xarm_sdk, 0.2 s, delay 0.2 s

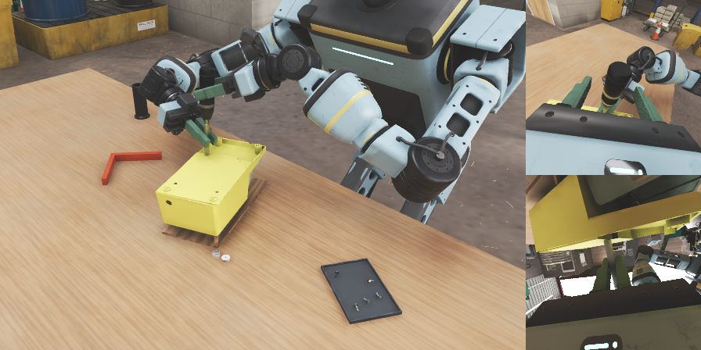R 532 -135 152, 5 94 -34, -100 2 -7, 10. L 522 -137 267, 42 -83 -36, -90 -43 -5, 75. Base. Camera 1160 668 656, -61 -61 -51, -71 70 0
right.set_servo_cartesian([532.3, -135.1, 151.6, -168.3, 69.4, -80.5])
right.set_gripper_position(81)
left.set_servo_cartesian([522.0, -136.9, 266.7, -171.9, -68.5, -71.8])
left.set_gripper_position(578)
base.move(0.0, 0.0, 0.0)

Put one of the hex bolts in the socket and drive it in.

right.set_servo_cartesian([530.2, -133.6, 150.4, -168.2, 69.4, -65.0])
right.set_gripper_position(0)
left.set_servo_cartesian([522.3, -136.7, 266.6, -172.0, -68.5, -71.8])
base.move(0.0, 0.1, 0.0)
